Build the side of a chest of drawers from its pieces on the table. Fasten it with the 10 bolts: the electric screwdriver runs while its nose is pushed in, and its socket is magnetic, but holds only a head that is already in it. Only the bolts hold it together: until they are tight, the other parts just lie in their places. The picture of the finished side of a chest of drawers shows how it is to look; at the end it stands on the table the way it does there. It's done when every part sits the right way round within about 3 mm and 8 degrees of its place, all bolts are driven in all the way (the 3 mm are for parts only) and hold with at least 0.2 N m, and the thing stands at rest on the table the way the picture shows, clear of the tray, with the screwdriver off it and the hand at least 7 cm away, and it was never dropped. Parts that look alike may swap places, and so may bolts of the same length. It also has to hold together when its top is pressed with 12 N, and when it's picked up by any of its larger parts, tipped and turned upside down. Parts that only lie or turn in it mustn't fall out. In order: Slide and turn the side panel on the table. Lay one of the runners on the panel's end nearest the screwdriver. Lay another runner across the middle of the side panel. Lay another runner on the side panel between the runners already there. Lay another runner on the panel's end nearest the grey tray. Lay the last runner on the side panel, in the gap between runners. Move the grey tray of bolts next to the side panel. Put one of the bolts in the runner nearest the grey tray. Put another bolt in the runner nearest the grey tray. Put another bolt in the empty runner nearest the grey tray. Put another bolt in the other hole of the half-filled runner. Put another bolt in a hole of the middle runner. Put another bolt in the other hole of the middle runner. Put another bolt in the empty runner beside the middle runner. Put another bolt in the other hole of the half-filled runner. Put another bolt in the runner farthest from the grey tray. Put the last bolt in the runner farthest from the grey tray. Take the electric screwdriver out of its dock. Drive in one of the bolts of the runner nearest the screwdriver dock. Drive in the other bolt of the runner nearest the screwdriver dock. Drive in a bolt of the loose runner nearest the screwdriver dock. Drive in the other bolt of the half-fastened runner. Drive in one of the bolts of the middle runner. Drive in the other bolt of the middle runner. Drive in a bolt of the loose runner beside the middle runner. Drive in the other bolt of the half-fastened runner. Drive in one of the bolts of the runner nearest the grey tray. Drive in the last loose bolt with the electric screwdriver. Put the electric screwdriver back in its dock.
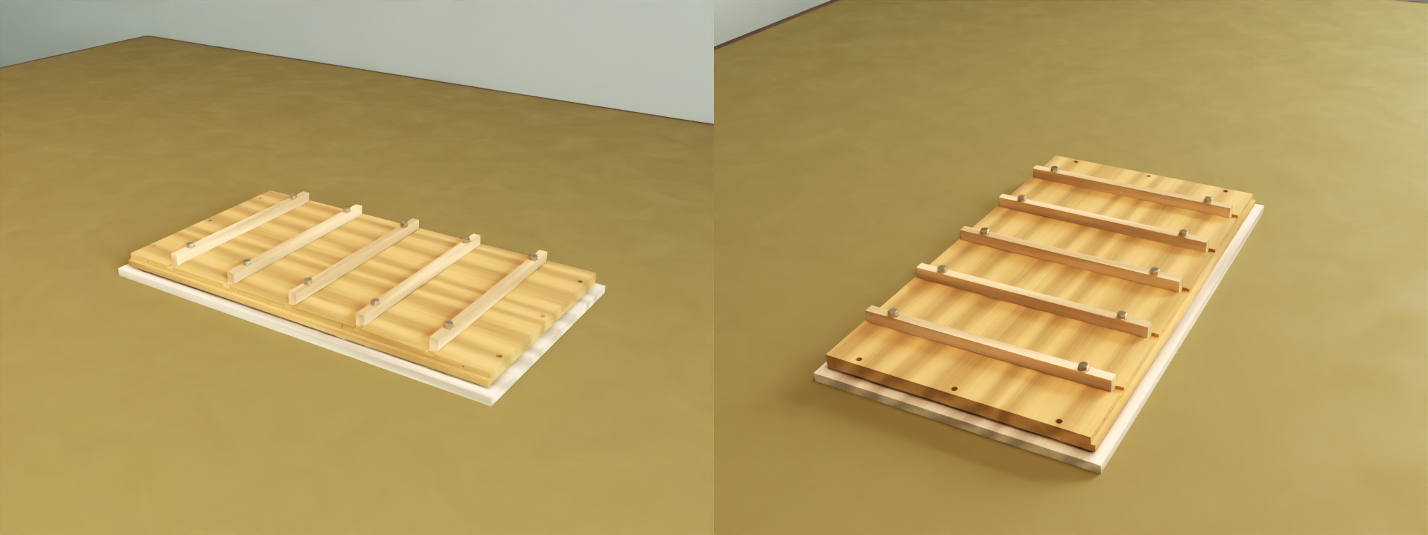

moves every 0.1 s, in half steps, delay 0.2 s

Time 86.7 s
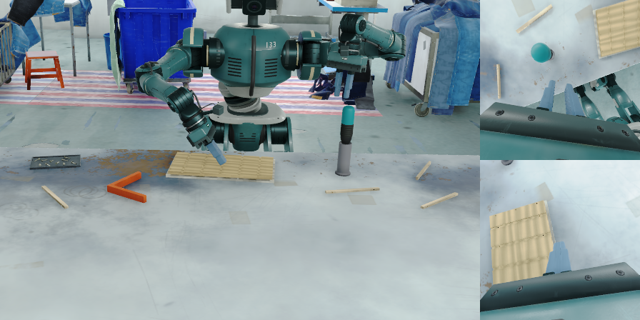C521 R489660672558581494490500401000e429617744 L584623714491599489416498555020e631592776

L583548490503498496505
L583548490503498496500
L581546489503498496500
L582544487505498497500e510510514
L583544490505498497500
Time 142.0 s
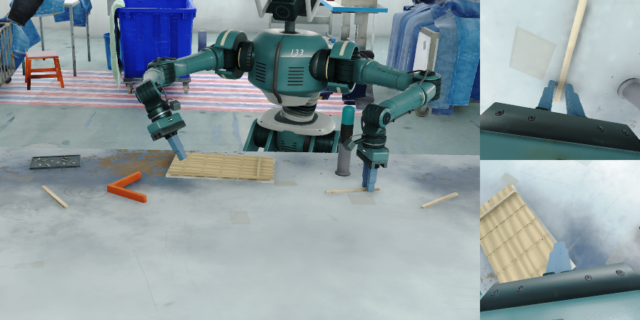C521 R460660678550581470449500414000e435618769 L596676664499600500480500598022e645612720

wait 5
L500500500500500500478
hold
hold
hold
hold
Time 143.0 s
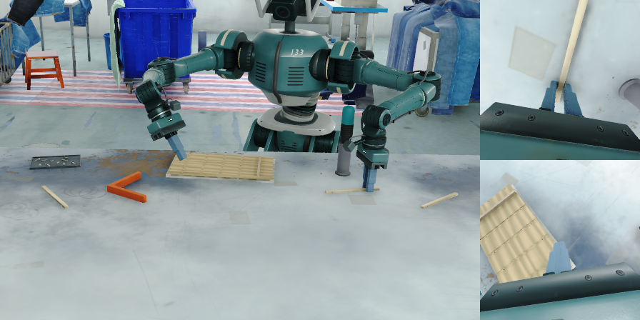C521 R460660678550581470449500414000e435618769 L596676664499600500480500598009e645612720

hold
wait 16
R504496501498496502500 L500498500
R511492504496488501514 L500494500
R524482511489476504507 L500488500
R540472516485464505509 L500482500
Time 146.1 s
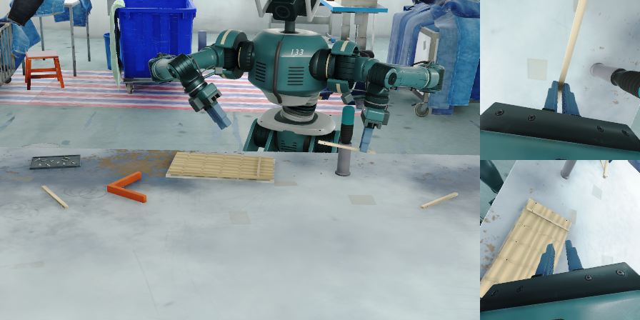C521 R494636692564576491552447433025e437614766 L588641667481598498519505598009e647604722

R568452525462440495500 L468408510491542517500
R566458527464444495500 L463418513488540518500
R563470524469452494500 L450434519486540520500e491480496
R554486516476464495500 L434454526484540519500
R545502511484476497500 L419474531482538517500
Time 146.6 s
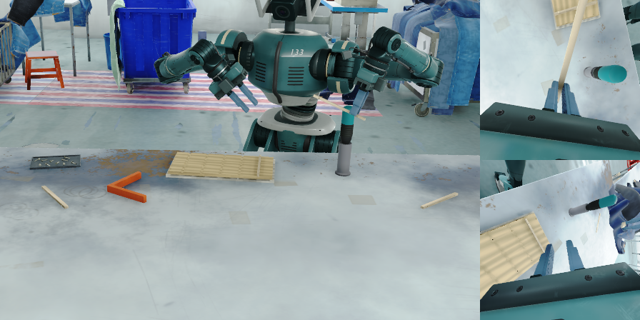C521 R513624699570572501571431489025e443613761 L578618670464593499553522582009e644599720

R537512507492488498500 L408490535480538519500
R526516503496496497500 L403498538480538519500
R516514501 L405500541480536519500
R508508500500500500500 L412510536478534518500
L418524533476534518500e489512492
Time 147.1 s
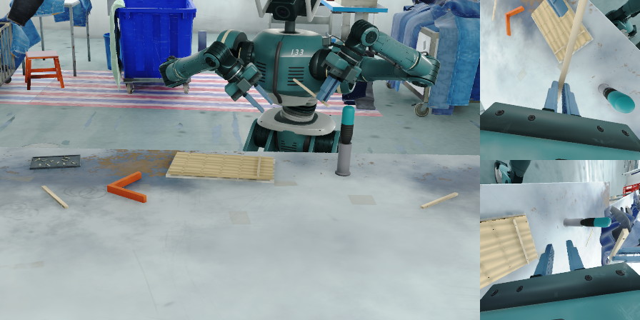C521 R522626701571570504570429504025e447616759 L553614680448586498572545552009e639599717

Re498494500 L427542529476534520500
L436556524474534519500e501530496
Re500498502 L448562518477530516500
L458562518479524514500
L471552513484518511500
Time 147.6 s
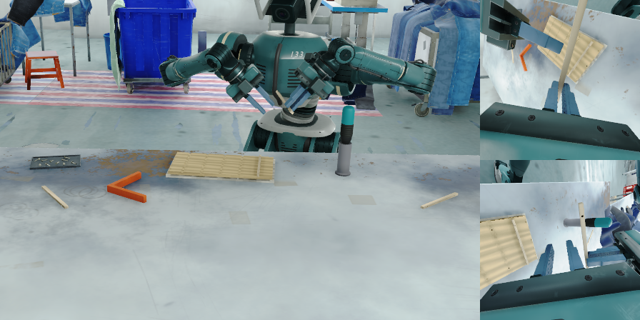C521 R523626700571571504571429504025e447615759 L533626687434575498574565515009e638605715

L484532507488512508500
L491516504
hold
L500502500500500500500
hold
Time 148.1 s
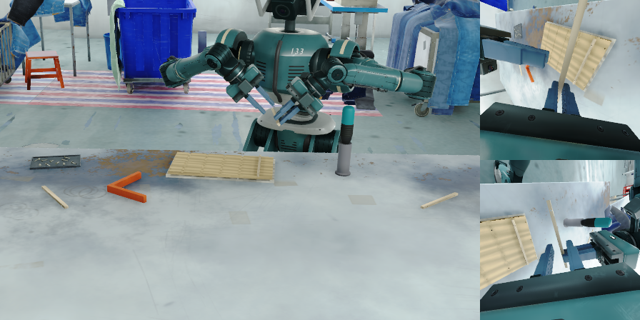C521 R523627700571571504571429503025e447616759 L529634690429571497571571502009e638609715

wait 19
R500500500500500500503
R502504500
R504506499500500500492
R508512500
R513518498500498500495
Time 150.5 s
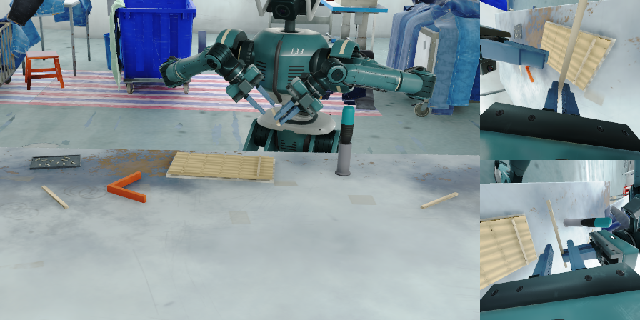C521 R523627701571571504571429503028e447616759 L529634690429571497571571502009e638609715

R515520499
R515518499
R514514501500500498500
R512512500
R508510500
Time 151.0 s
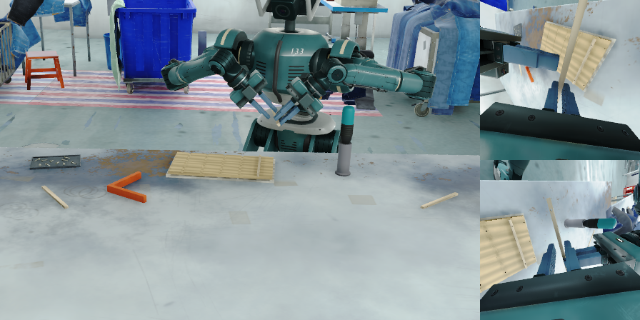C521 R526632700571571505570429504018e449618758 L529634690429571497571571502009e638609715

R506506501
hold
hold
hold
hold
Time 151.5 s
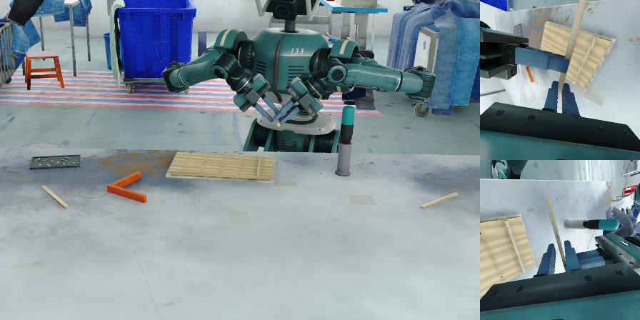C521 R528633700571570505570429504018e449619758 L529634690429571497571571502009e638609715

hold
hold
R500500500500500500482
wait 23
L500498500500500500517
hold
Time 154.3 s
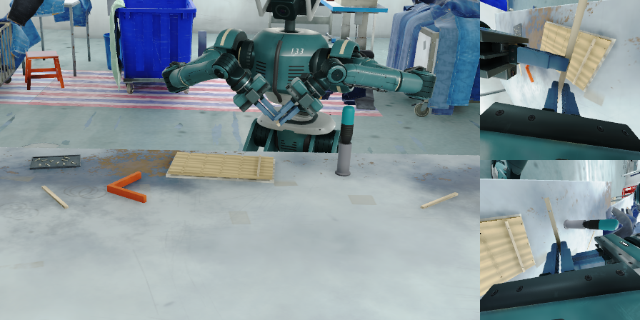C521 R528633700571570505570429504005e449619758 L529634690429571497571571502009e638609715

hold
hold
hold
hold
hold
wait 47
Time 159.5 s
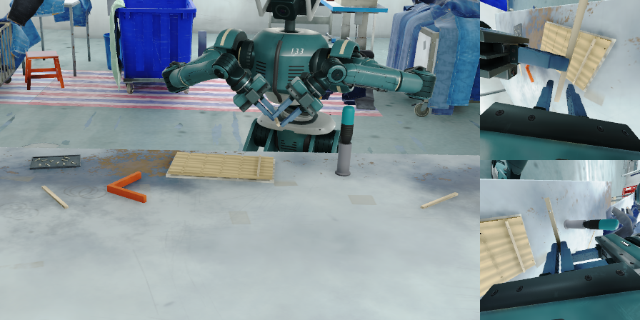C521 R528633700571570505570429504005e449619758 L529634690429571497571571502026e638609715

hold
L502500500
L504498499
L508492500
L512486500
R496502499500500502500 L516482501
R490506500499500506500 L520478500
R478516500500502512500 L522478500
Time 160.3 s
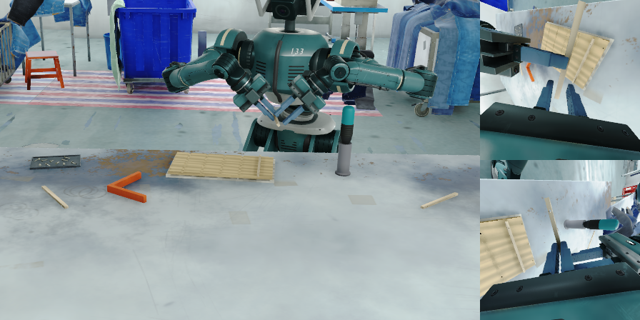C521 R528634700571570505570429504005e449619758 L531631690429571497571571502026e640608716

R462526499501504518500 L520480502
R445538498501504527500 L516484503
R427548498503504537500 L512488500
R417554496502506543500 L506494499
R411556495502508545500
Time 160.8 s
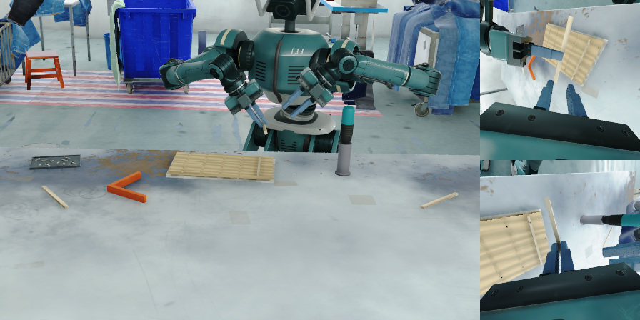C521 R516642700554584503584446501005e446616760 L536626690429571497571571502026e643607718

R415554498500508543500
R421552497501508539500 L500500500
R433548497500506535500
R451542499499504526500
R470536498499502516500
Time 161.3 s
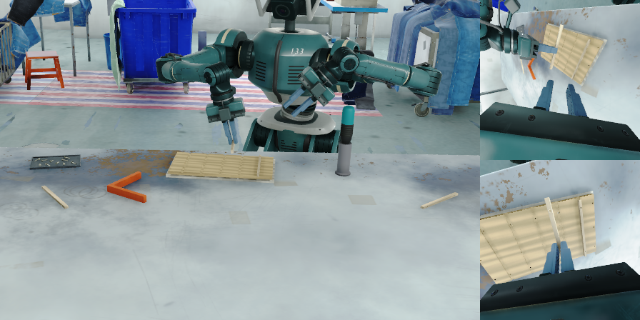C521 R493658699516599501598484494005e442613762 L537626690429571497571571502026e643607718

R486534497501502506500
R494530499
R500524500
R500518500
R502512498
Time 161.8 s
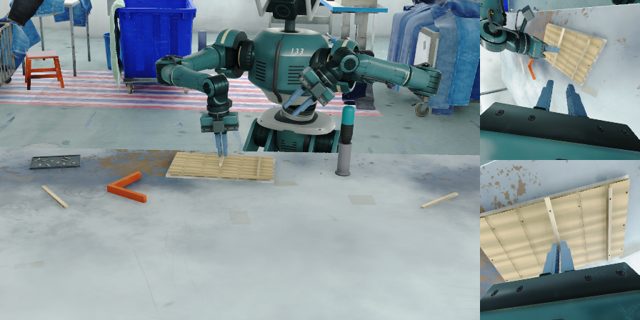C521 R490666699512599501599488493005e442615762 L537626690429571497571571502026e643607718

R502508500
R500504500500500502500
hold
hold
hold
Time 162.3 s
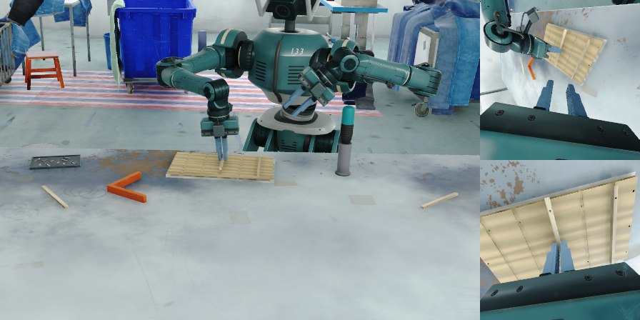C521 R490667698511599501599489493005e443616762 L537626690429571497571571502026e643607718

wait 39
R501502494
R502504490
R502504492
R498504498
R498506500
